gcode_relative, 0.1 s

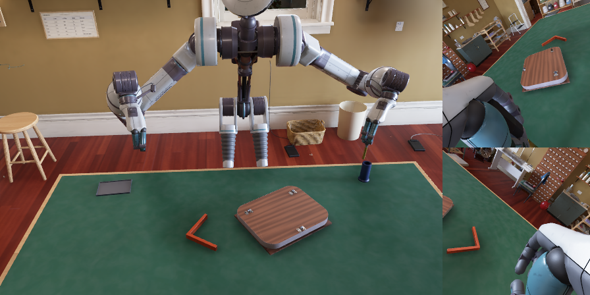R 606 -437 1056, 1 1 -100, 98 22 1, 3, tips 24 42 133, 27 75 135, 9 55 93. L 472 483 987, 0 -6 -100, -83 56 -4, 22, tips 26 -38 153, 34 -81 154, 8 -80 154. Base. Camera 1793 -144 1795, -85 0 -53, 2 100 -3

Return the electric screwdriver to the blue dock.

T1 G91 G1 X0.0 Y0.0 Z0.0 A0.0 B0.0 C0.0 S2.1
T2 G91 G1 X-2.0 Y5.3 Z-1.7 A0.6 B0.0 C0.0 S6.6
